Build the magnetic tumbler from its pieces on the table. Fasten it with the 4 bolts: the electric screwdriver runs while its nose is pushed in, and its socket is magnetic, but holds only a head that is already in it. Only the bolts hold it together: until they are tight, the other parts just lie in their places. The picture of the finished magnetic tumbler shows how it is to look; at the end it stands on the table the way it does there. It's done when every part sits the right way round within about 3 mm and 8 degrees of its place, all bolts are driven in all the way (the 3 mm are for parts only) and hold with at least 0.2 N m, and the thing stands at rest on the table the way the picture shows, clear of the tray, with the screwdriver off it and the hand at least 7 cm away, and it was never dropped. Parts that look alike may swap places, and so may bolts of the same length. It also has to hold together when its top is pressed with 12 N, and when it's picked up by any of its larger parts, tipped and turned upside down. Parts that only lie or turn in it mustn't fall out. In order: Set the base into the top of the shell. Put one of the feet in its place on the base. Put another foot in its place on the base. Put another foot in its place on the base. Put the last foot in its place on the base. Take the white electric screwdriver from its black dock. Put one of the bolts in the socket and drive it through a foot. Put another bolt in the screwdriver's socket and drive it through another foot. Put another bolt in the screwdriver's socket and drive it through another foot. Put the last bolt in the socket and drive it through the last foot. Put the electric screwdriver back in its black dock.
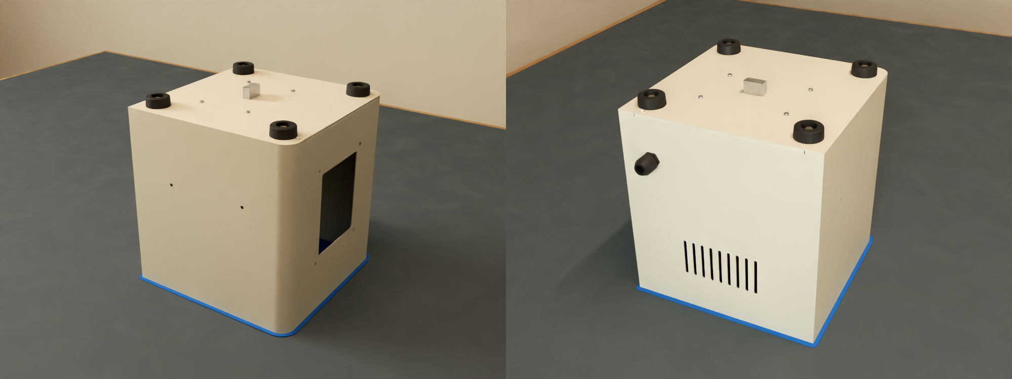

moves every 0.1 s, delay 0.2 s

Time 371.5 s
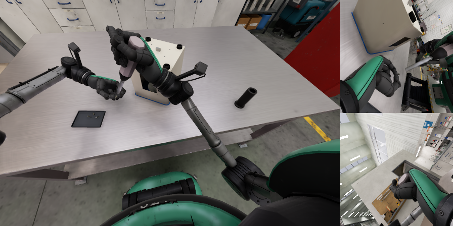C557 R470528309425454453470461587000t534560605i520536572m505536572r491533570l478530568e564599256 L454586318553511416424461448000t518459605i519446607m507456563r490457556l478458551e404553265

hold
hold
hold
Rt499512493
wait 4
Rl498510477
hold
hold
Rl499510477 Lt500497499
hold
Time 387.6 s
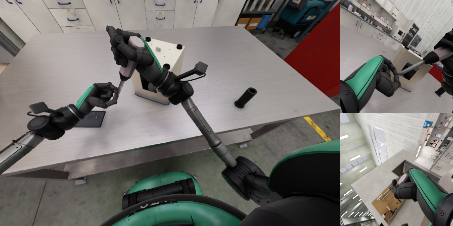C557 R470528309424454453470461587000t534560605i520536572m505536572r491532570l478530568e565599256 L458581320594525522517519403000t518459606i519447607m507456563r490457556l478458551e387566208

Rt499512493 L499499501492513502500
L499499500492513501500
L499499500492513501500
L500499501493513502500
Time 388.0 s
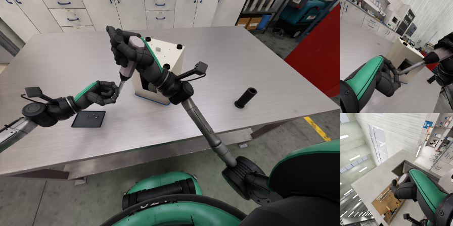C557 R470529309424454453470461587000t535560605i520536572m505536572r491532570l478530568e564599256 L458581320596528500498508400000t518459606i519447607m507456563r490457556l478458551e384561217

L500499501493514502500
L500500501493514502500
L500500501493513502500
L500500500492513502500
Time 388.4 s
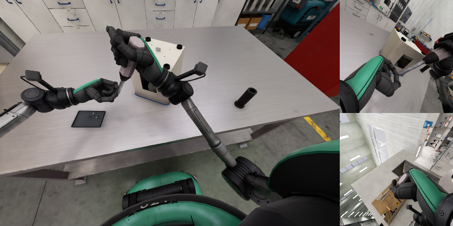C557 R470529309425454453470461587000t535560605i520536572m505536572r491532570l478530568e564599256 L458581319592529475475495403000t518459606i519447607m507456563r490457556l478458551e385561226

Rt500512492 L501500500492513501500
L501499501493513501500
L501500501493514502500
L500499501493514502500
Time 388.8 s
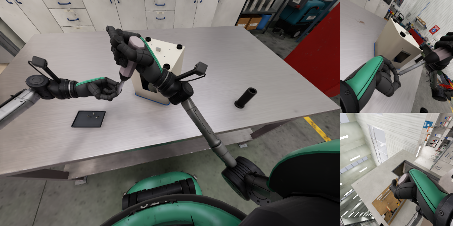C557 R470528309425454453470461587000t535561604i520536572m505536572r491532570l478530568e564599256 L458581319585526454457484411000t518459606i519447607m507456563r490457556l478458551e388562236

L501499501492513502500
L501499500493513502500
L501499500493513501500
L501499500493513501500
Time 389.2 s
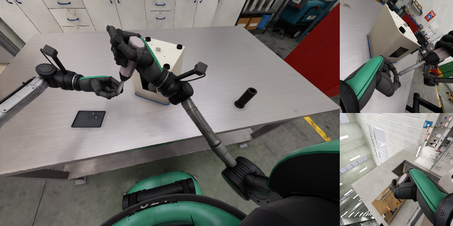C557 R470529309425454453470461587000t535561604i520536572m505536572r491532570l478530568e564599256 L457581318575523438443474422000t518459606i519447607m507456563r490457556l478458551e394562247

L501499500493512502500
L501499500496507501500
Rt499511493
hold
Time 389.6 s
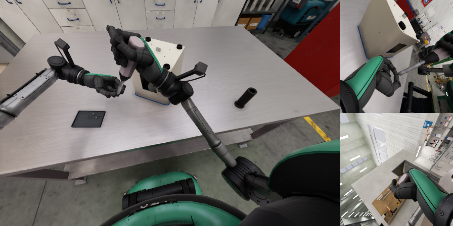C557 R470528309425454453470461587000t535561604i520536572m505536572r491532570l478530568e564599256 L457581318564517425432467435000t518459606i519447607m507456563r490457556l478458551e399561255

hold
Rt499511494
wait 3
Ri500507480
Rt498512493
hold
hold
L500500499
L500501500
L499501500
